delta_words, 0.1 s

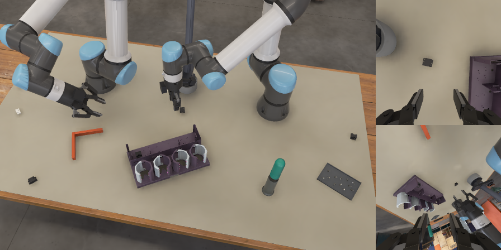R -330 989 799, 71 70 11, 21 -36 91, 42. L -54 1134 946, 0 100 -4, 30 -4 -95, 56. Camera 2011, 0 81 59, 100 0 0

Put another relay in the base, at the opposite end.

R right 0 tipaway 0 L right 26 down 16 away 33 tipaway 2 cw 1
